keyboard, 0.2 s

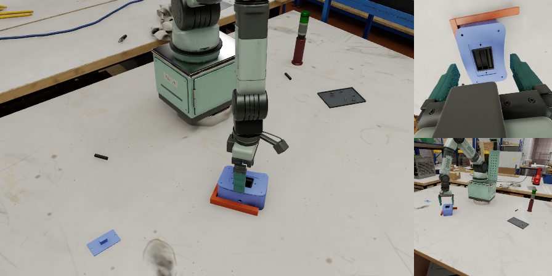R 97 727 710, 1 100 0, 31 0 95, 94. Camera 816, 0 65 76, 100 0 0

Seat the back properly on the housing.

> f8
